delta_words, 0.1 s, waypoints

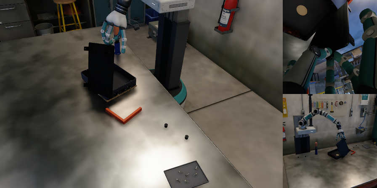R -147 476 940, -38 88 -27, -72 -47 -51, 4, tips 0 -6 145, 89 -29 145, 8 9 145, -7 11 145, -89 -29 145. Base. Camera 773, 2 65 76, 100 -2 0

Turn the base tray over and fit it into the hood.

R left 28 up 23 near 4 tipright 1 close 2t503520486i500500500m493485489r502483490l501500500
